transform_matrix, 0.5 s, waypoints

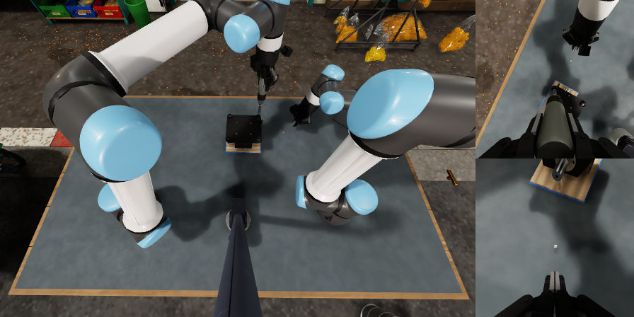R 469 -287 70, -12 27 -96, 93 38 -1, 0. L 464 -92 325, 1 -2 -100, -88 -47 0, 36. Camera -99 1 842, 43 0 -90, 1 -100 0
right matrix: -0.358 0.926 -0.119 0.469 0.887 0.378 0.266 -0.287 0.291 -0.010 -0.957 0.070; gripper: 0.000
left matrix: 0.470 -0.883 0.007 0.464 -0.883 -0.470 -0.020 -0.092 0.021 0.003 -1.000 0.325; gripper: 0.036

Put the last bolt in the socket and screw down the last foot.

right matrix: -0.376 0.926 -0.001 0.458 0.926 0.376 0.004 -0.263 0.004 0.001 -1.000 0.041
left matrix: 0.470 -0.883 0.006 0.465 -0.882 -0.470 -0.021 -0.092 0.021 0.004 -1.000 0.327; gripper: 0.027
